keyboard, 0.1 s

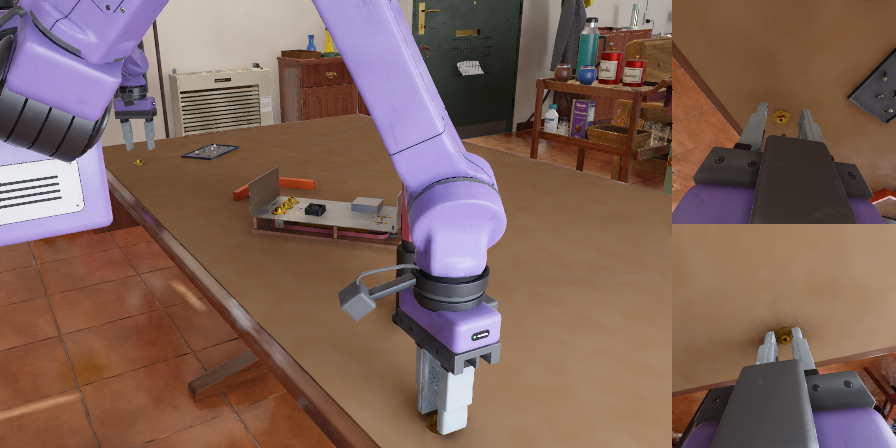R 97 376 487, 0 100 0, 43 0 -90, 24. L -523 351 1561, 0 100 0, 100 0 -2, 46. Base. Camera 1155, -1 35 94, 100 2 0

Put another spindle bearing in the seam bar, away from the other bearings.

R> a1 f2
